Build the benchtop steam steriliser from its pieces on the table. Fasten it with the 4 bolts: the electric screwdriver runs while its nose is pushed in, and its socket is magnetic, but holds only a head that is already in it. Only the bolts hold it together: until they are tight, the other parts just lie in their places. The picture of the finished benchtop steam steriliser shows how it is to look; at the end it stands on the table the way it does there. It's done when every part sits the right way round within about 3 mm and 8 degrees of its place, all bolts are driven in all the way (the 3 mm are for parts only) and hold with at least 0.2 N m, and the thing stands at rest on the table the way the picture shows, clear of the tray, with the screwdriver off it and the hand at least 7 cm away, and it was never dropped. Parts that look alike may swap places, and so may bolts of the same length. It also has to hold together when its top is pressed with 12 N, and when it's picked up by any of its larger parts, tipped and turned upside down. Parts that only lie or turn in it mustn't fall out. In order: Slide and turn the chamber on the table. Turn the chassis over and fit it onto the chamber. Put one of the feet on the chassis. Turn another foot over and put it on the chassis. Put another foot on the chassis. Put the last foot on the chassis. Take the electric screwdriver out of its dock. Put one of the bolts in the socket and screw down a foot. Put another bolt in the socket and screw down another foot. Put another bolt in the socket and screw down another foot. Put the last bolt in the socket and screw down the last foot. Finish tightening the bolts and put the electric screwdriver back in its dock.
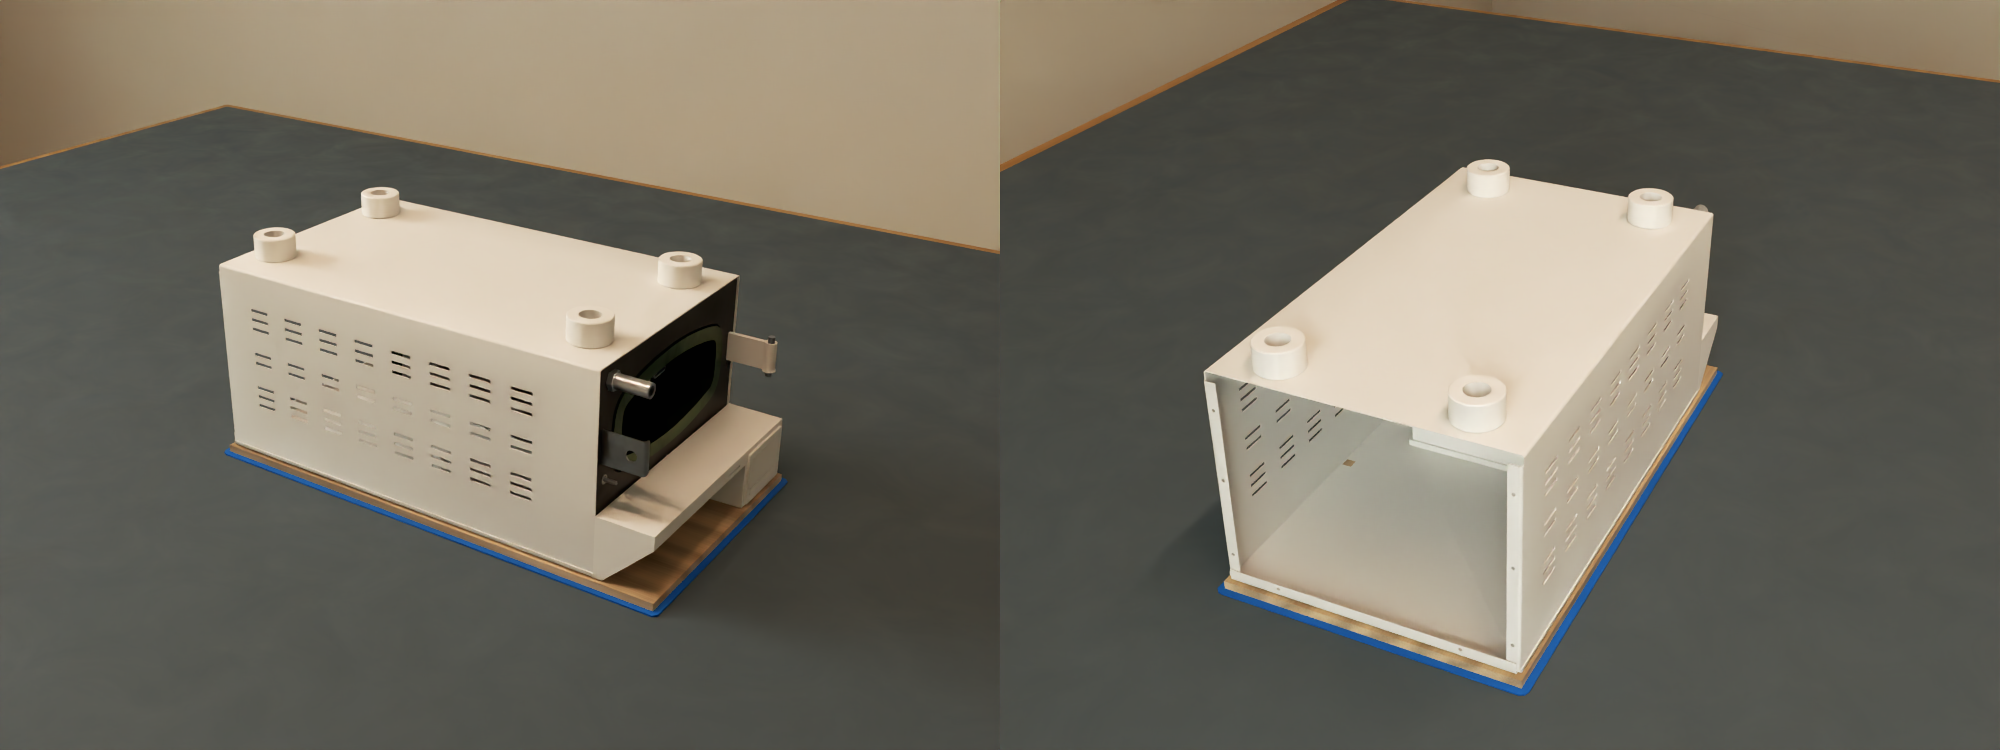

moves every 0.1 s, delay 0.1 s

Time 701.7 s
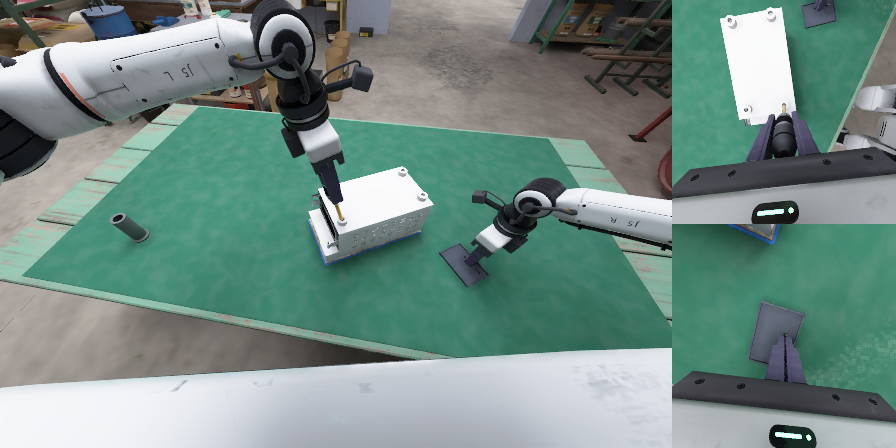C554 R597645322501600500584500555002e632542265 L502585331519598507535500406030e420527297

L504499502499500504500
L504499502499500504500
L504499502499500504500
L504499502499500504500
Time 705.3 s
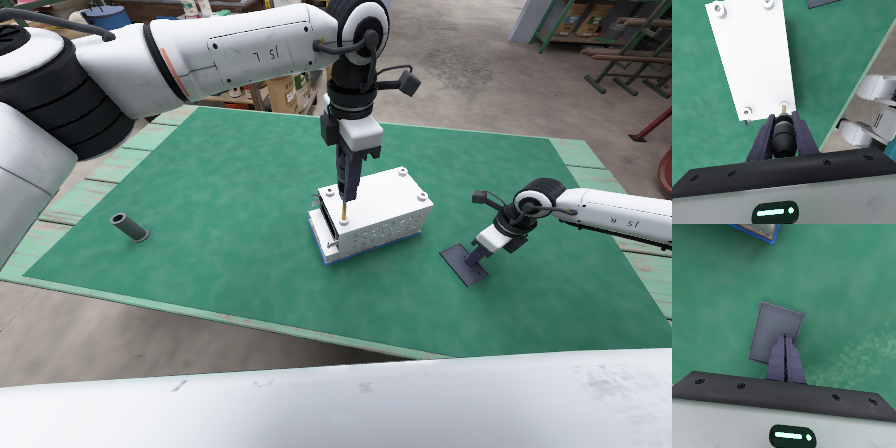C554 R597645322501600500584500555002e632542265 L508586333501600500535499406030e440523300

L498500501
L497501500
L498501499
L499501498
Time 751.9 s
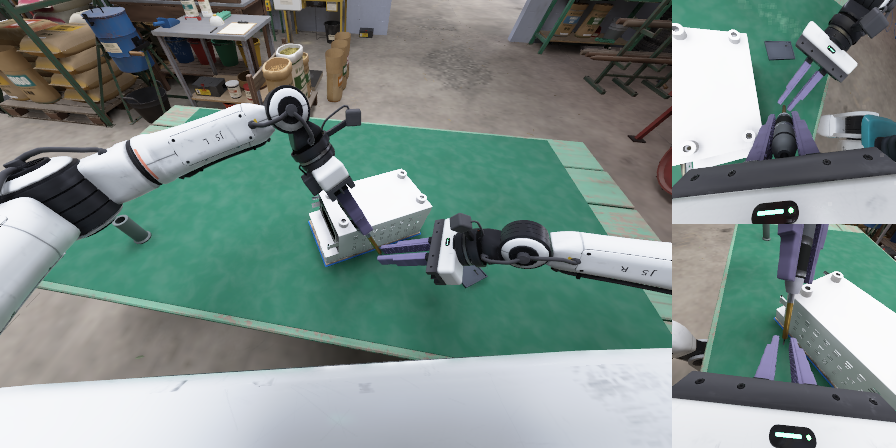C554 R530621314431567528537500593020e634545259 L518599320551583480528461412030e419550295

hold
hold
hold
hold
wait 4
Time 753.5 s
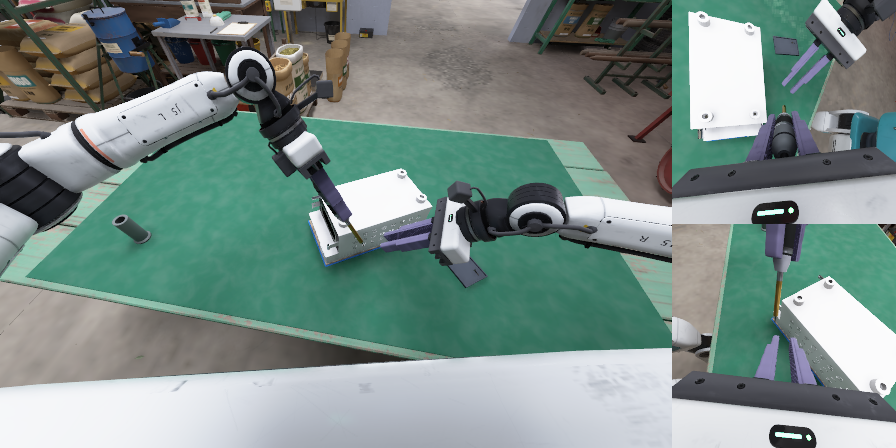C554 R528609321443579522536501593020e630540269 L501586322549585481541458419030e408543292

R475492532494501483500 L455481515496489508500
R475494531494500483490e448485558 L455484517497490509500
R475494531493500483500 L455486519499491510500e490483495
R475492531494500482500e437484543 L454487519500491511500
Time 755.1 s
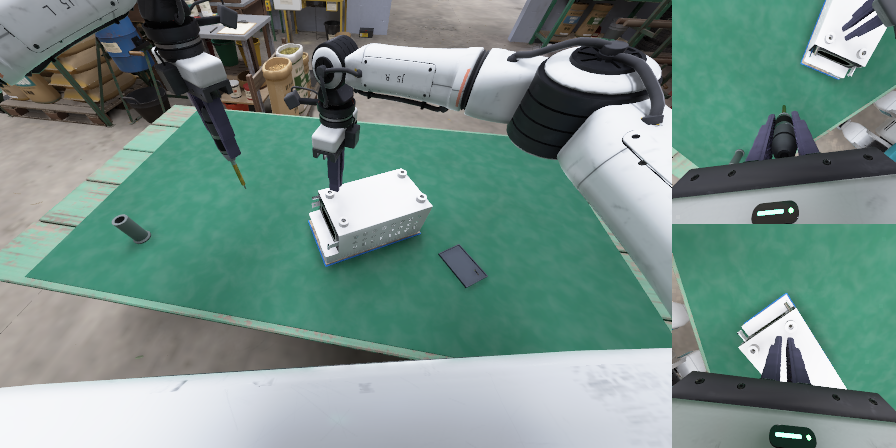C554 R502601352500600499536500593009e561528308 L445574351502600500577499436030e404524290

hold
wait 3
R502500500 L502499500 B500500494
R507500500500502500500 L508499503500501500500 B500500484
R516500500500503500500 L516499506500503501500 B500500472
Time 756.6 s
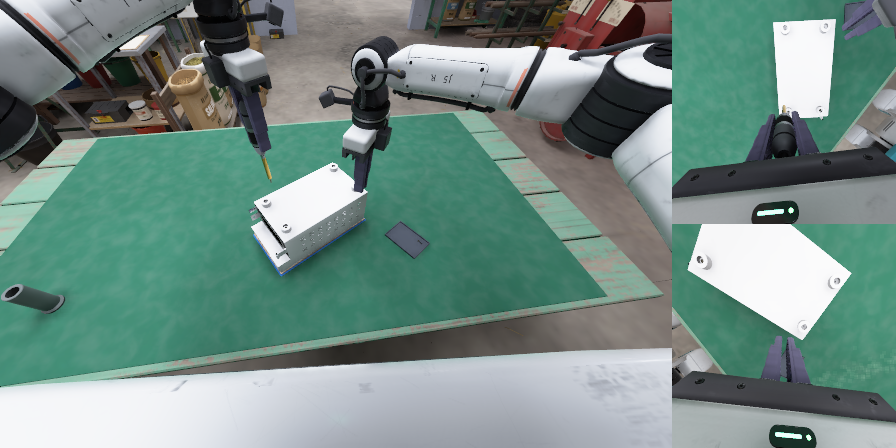C554 R518602352500600499547500588009e581527304 L462574357501600500569499427030e423522299

R504499499 L504499501 B500500425
R500500499500500500500 L500499499 B500500428
R496500500500499500500 L496499498 B500500433
R492500501500498500500 L492499498501499500500 B500500439
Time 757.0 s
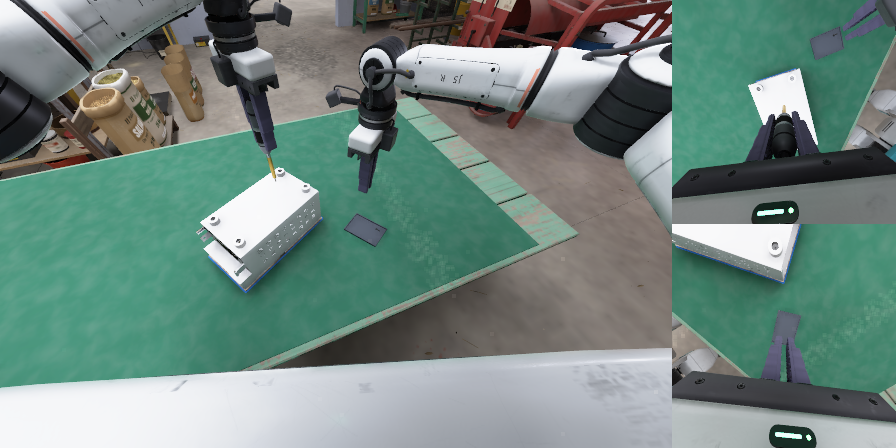C554 R519602351500600499548501588009e581527304 L463574357501600499568499427030e423522299

R489500501500498499500 L488499497501498499500 B500500446
R486500501500497499500 L485499495500497499500 B500500455
R483500501500496500500 L482500494500496500500 B500500465
R480500501500496500500 L479500493500496500500 B500500476
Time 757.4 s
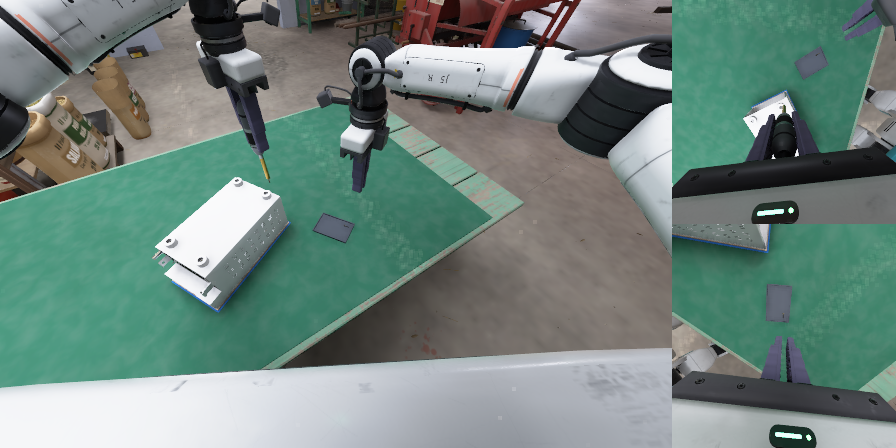C554 R514602352500600499545500589009e574527306 L458574356501600500571499430030e415523296

R478500501500496500500 L477499492499495500500 B500500488
R476499501500495500500 L476499491499495499500
R479499500500496500500 L479499492500496499500
R486500500501497500500 L486499494500497500500
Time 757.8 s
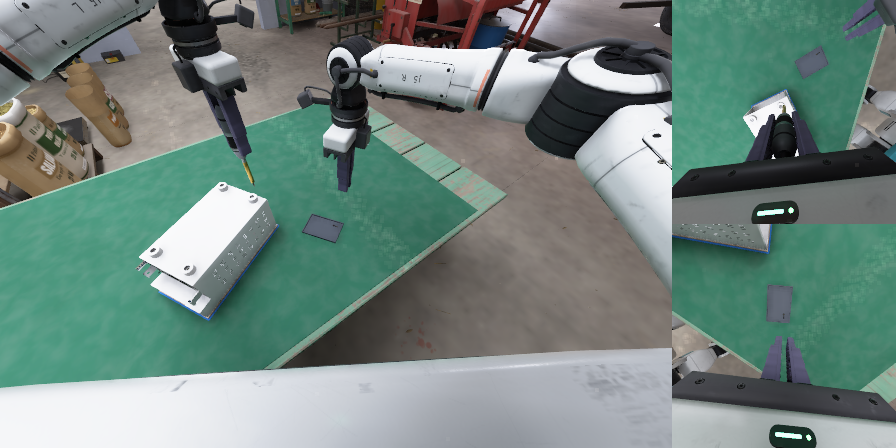C554 R505601352500600499538501592009e563528308 L448574352502600500576499435030e406524290

R494500500 L494499497
L499499499
R500500500500500500500
R499500500 L499499500
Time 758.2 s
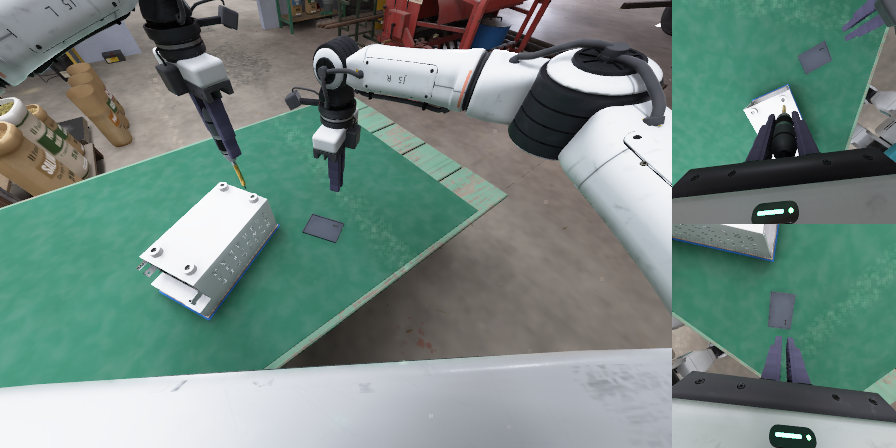C554 R502602352500600500537500593009e562528308 L445574351501600500577499436030e404524290

R499500500
hold
hold
hold
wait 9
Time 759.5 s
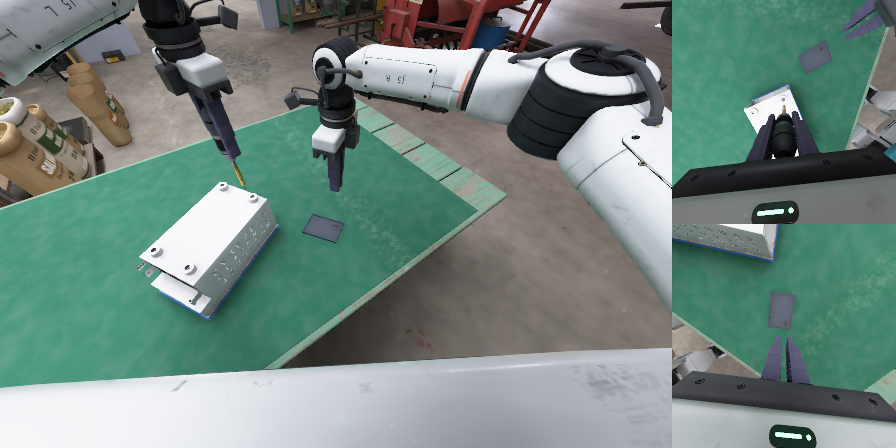C554 R502602352500600499537500593009e562528308 L445574351501600500577499436030e404524290

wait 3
R500501500 L500500500
R500509499 L500506500
R500519499 L500514499
R500531499 L500516500
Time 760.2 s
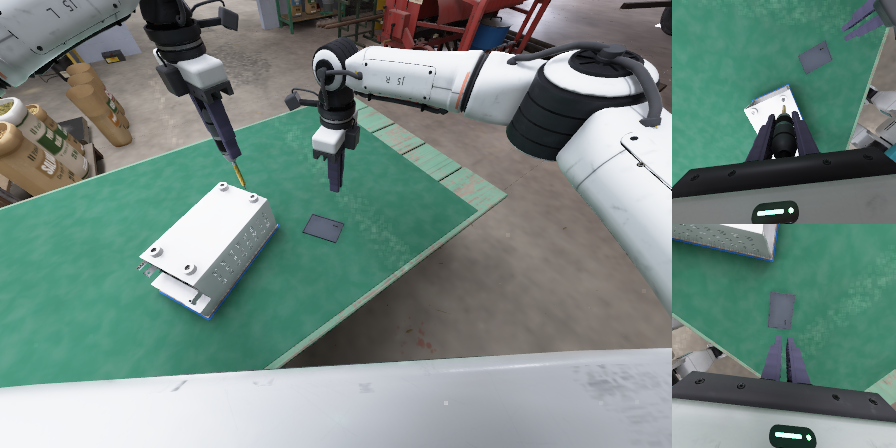C554 R502604352500600499537500593009e562530308 L445576351501600500577499436030e404525290

R500539500 L500514501
R501544500 L500508500
R501545499
R501543499
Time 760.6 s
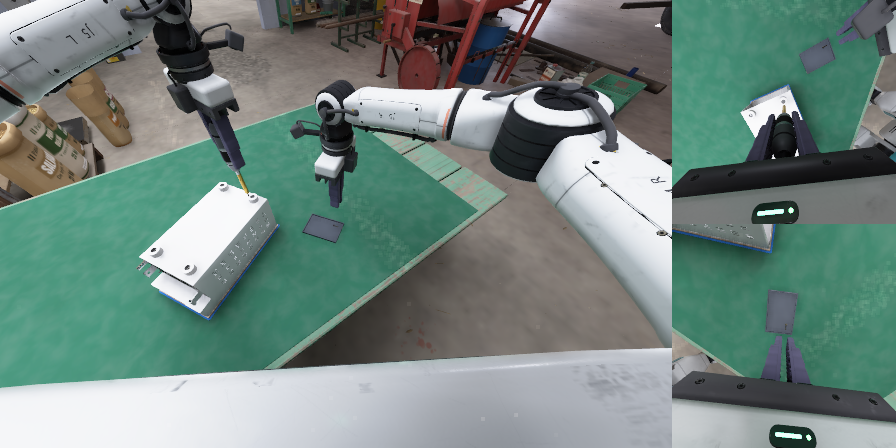C554 R502622352500600499537501593009e560540307 L445581351501600500577499436030e403527289

R500539500
R500530501
R499520500
R500510500
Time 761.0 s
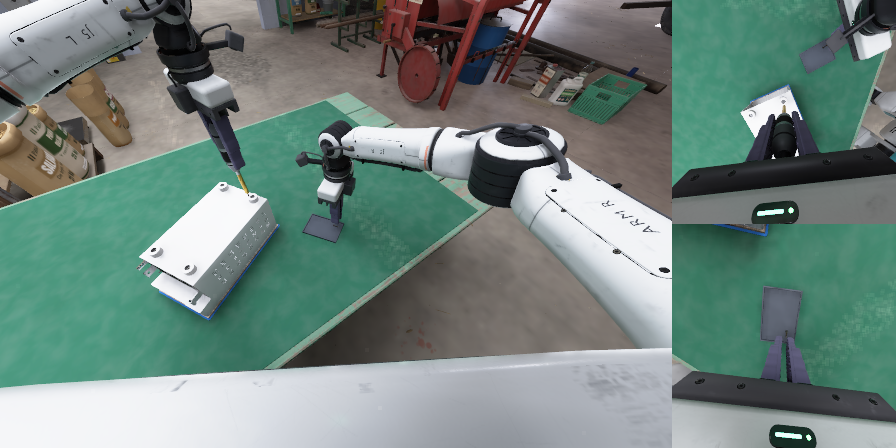C554 R502637352500600499537501593009e556548306 L445581351501600500577499436030e403527289

hold
hold
hold
hold
hold
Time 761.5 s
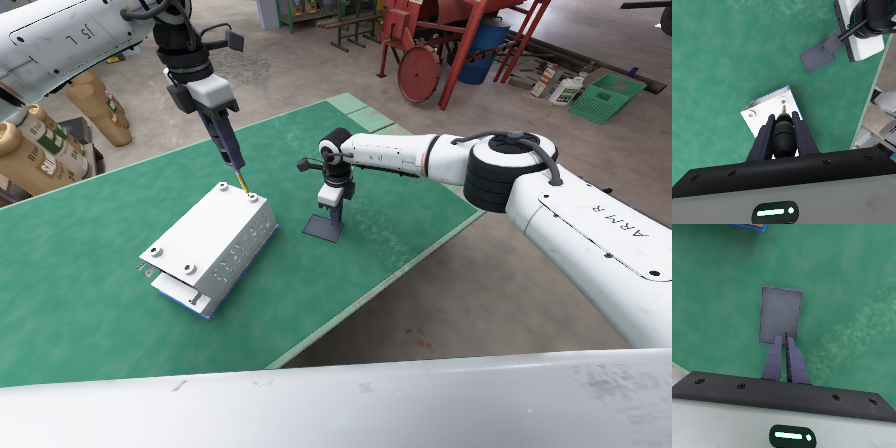C554 R502639352500600499537500593009e556549306 L445581351501600500577499436030e403527290

hold
hold
hold
hold
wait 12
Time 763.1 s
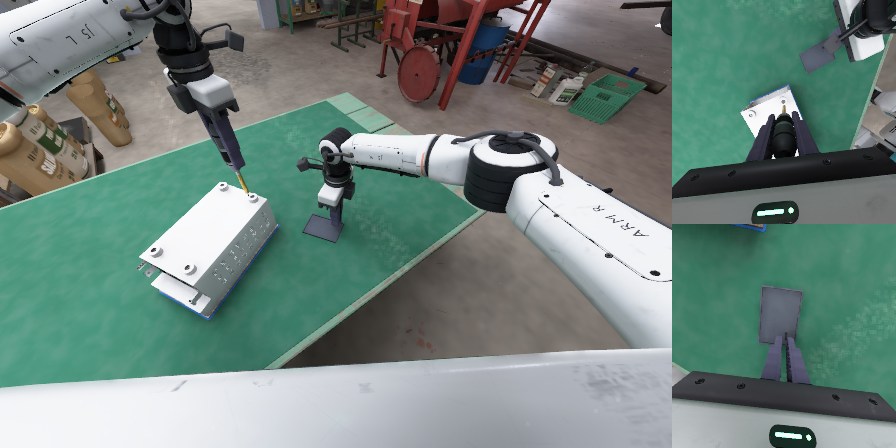C554 R502639352500600499537500593009e556548306 L445581351501600500577499436030e403527290

hold
hold
hold
hold
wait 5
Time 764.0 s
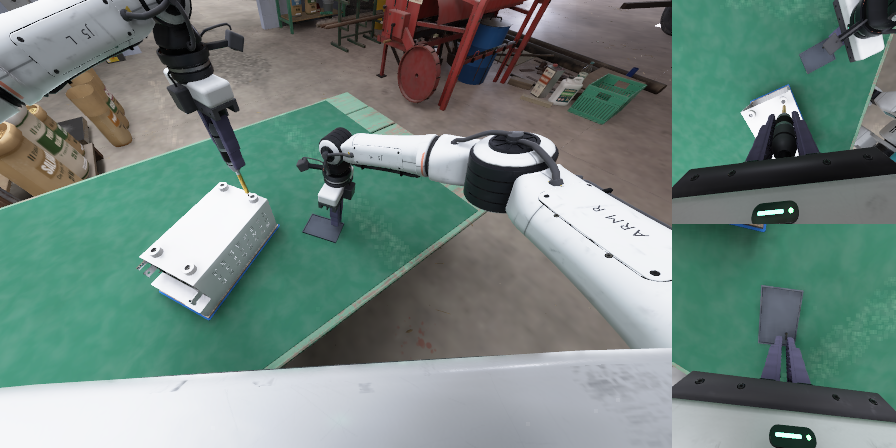C554 R502639352500600499537500593009e556548306 L445581351501600500577499436030e403527290

hold
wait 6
R500500500500500500505
R500502501500499500500
R500504501500498500500
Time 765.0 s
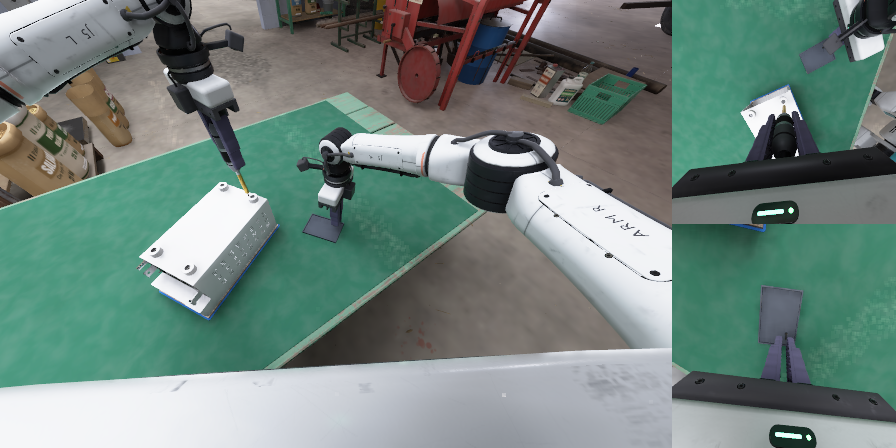C554 R502639352500600499536500593014e556549306 L445581351501600500577499436030e403527290

R500505501500497500497
R500505501500497500500
R500504501500497500500
R500504501500497500500
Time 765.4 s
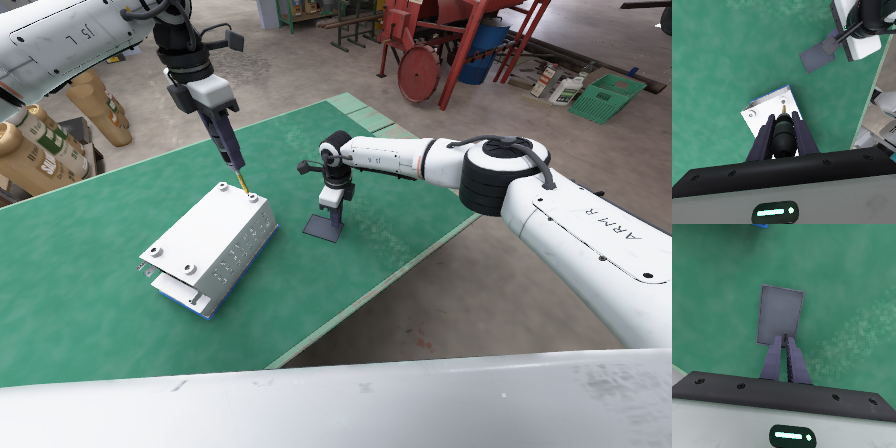C554 R502641353500600499532501595011e555550305 L445581351501600500577499436030e403527290

R500505501
R500505500500498500500
R500504500
R500504500
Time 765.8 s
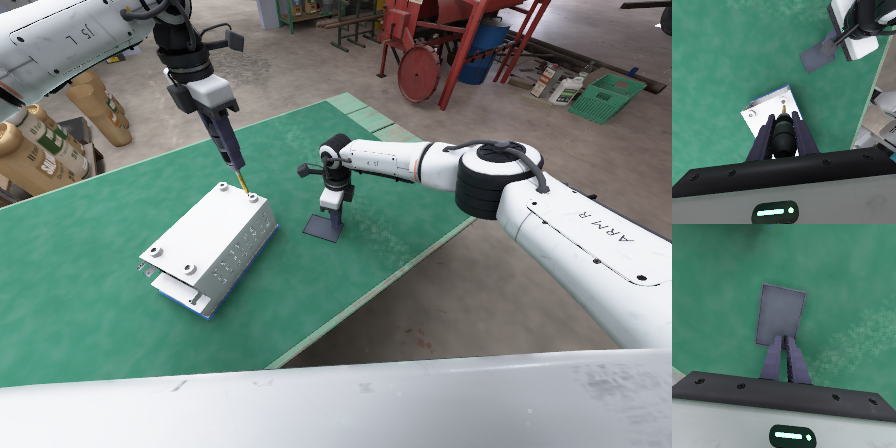C554 R502643353500600499529501596011e554551305 L445581351501600500577499436030e403527290

R500505500
R499504500
R499503500
R500502500
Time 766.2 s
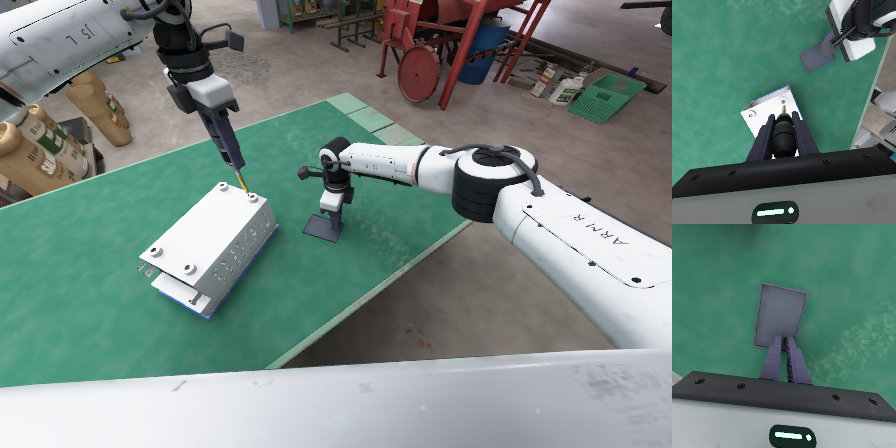C554 R502645353500600499529501596011e553553305 L445581351501600500577499436030e403527290

R501502501
R500503501
R500503500
R500502500
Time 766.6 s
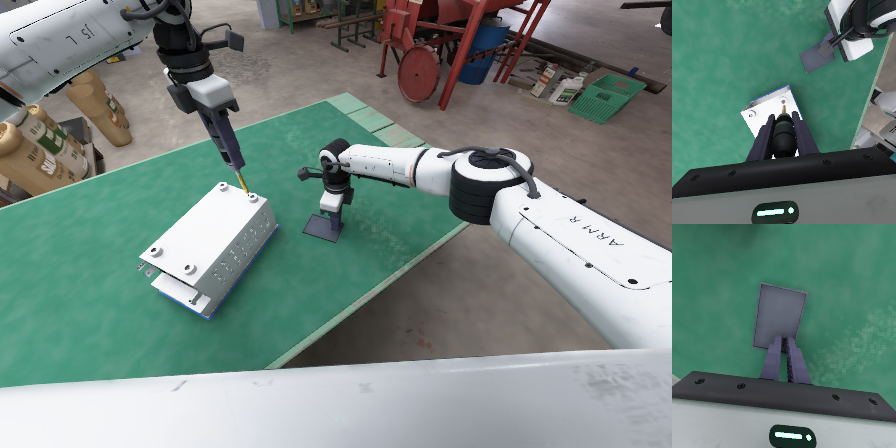C554 R502646353500600499529501596011e552553304 L445581351501600500577499436030e403527290

R500502500
R500503499
hold
R500500500
hold
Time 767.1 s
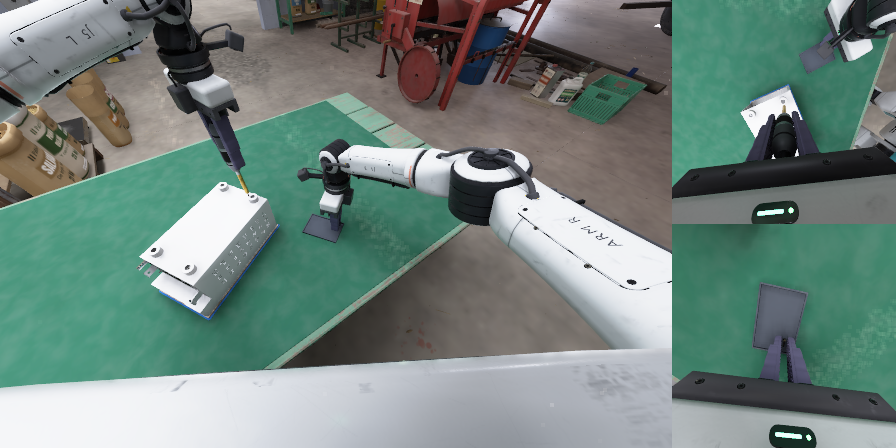C554 R502646353500600499529500596011e552553304 L445581351501600500577499436030e403527290

hold
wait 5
R500500500500500500489
hold
hold
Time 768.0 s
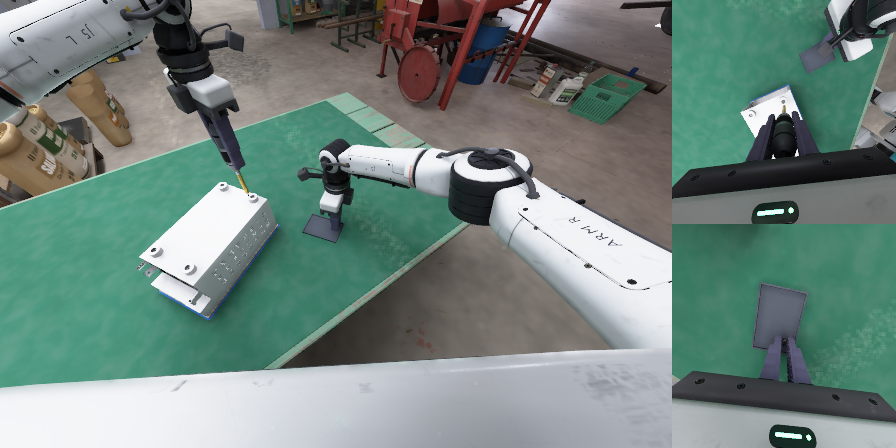C554 R502646353500600499529501596011e552553304 L445581351501600500577499436030e403527290

hold
hold
hold
hold
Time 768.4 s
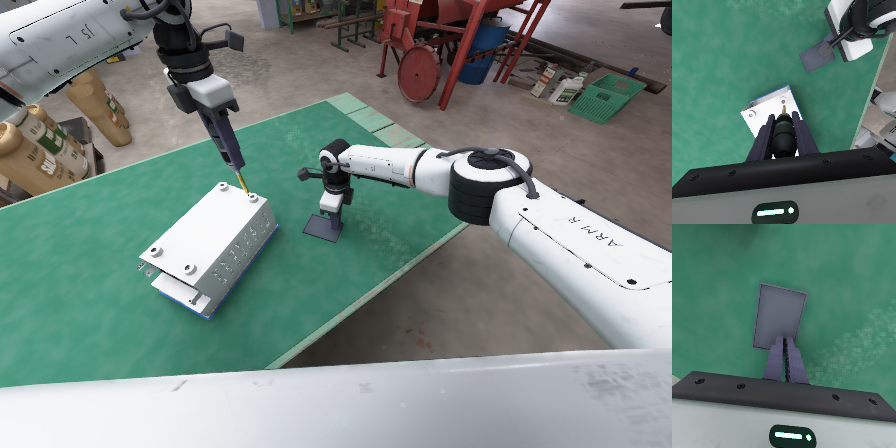C554 R502646353500600499529501596006e552553304 L445581351501600500577499436030e403527290

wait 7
R499497500
R498495499
R496496499
R494500499
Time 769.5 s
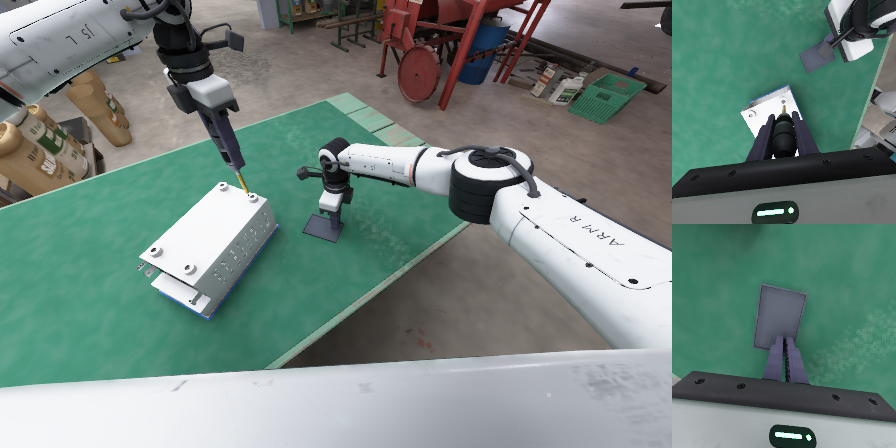C554 R501645353500600499529501596006e552553304 L445581351501600500577499436030e403527290

R496503499
R498505499
hold
hold
